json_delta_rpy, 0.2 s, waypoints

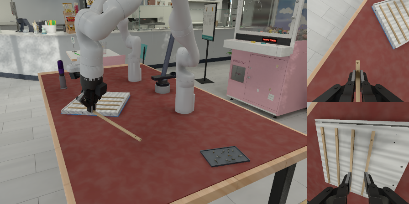R 431 -17 105, 0 31 -95, -45 -85 -28, 30. L 564 449 165, 1 -34 -94, -85 -49 17, 8. Camera 730 1251 489, -44 -82 -36, -88 47 0

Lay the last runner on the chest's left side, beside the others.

{"right": {"position": {"x": 2.8, "y": 1.6, "z": 11.4}, "rotation": {"roll": 8.0, "pitch": -1.0, "yaw": 2.4}}, "left": {"position": {"x": -1.0, "y": -17.1, "z": 27.3}, "rotation": {"roll": -7.2, "pitch": 2.5, "yaw": 5.4}, "grip": 0.00}}
